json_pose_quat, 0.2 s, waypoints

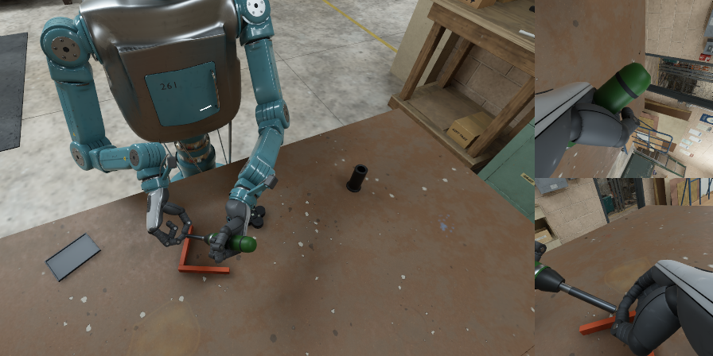R 537 -131 101, 59 53 -61, 58 -80 -14, 0, tips 18 40 106, 19 52 108, 7 45 65. L 652 -104 227, 32 -85 42, -63 13 76, 0, tips 35 -64 102, 20 -38 67, 6 -38 66. Base. Camera 893 -102 744, -54 28 -79, 43 90 3
{"right": {"position": [0.537, -0.131, 0.101], "rotation": [0.194, -0.861, -0.246, -0.399], "gripper": 0.000, "thumb": [0.018, 0.040, 0.106], "index": [0.019, 0.052, 0.108], "middle": [0.007, 0.045, 0.065]}, "left": {"position": [0.652, -0.104, 0.227], "rotation": [0.750, 0.538, -0.057, 0.380], "gripper": 0.000, "thumb": [0.035, -0.064, 0.102], "index": [0.020, -0.038, 0.067], "middle": [0.006, -0.038, 0.066]}, "base": [0.000, 0.000, 0.000]}

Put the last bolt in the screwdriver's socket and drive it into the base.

{"right": {"position": [0.535, -0.133, 0.099], "rotation": [0.195, -0.858, -0.250, -0.405], "gripper": 0.001, "thumb": [0.018, 0.043, 0.104], "index": [0.020, 0.047, 0.104], "middle": [0.007, 0.045, 0.063]}, "left": {"position": [0.653, -0.104, 0.228], "rotation": [0.749, 0.540, -0.055, 0.380], "thumb": [0.034, -0.065, 0.102], "index": [0.022, -0.046, 0.058], "middle": [0.006, -0.048, 0.058]}, "base": [0.000, 0.001, 0.000]}
